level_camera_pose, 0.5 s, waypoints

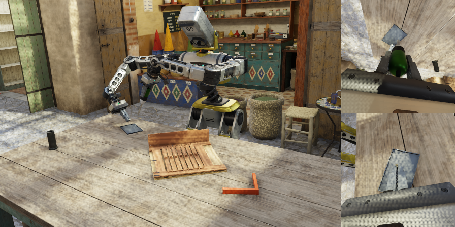R -291 615 1860, 56 71 -43, -60 0 -80, 2. L -163 436 1739, -39 87 28, -60 -1 -80, 35. Base. Camera 677, -2 30 95, 100 6 0
R427654715556571457440500420002 L459609685461587528440499420035 B500500500

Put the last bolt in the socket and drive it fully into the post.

R427654715556571457440500420000 L451617698453581535440500420026
